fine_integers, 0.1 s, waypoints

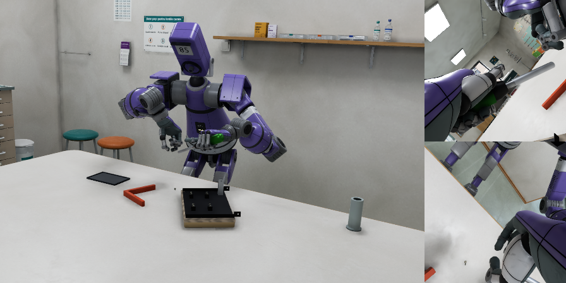R 560 74 903, 32 27 -91, -92 30 -24, 5, tips 17 32 107, 18 61 108, 7 43 74, -10 40 66. L 629 219 924, 66 -15 -74, -58 53 -62, 0, tips 66 -95 79, 21 -31 72, 5 -28 61, -11 -25 54. Base. Camera 2004 725 1324, -92 -31 -23, -33 94 4
55999,7394,90313,-16404,21570,241,489,1729,3235,10679,1819,6106,10796,670,4340,7350,-995,4013,6594,62945,21887,92446,-11408,22313,-6262,0,6577,-9503,7904,2108,-3080,7223,487,-2798,6051,-1051,-2523,5370,0,0,0

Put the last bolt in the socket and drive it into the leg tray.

55953,7343,90467,-16373,21619,252,512,1731,3196,10689,1819,6058,10768,669,4350,7375,-995,4008,6643,60697,23950,98768,-8393,22890,-4708,0,6469,-9547,7984,2109,-3141,6709,511,-3157,5875,-1139,-2890,5054,3,-4,0
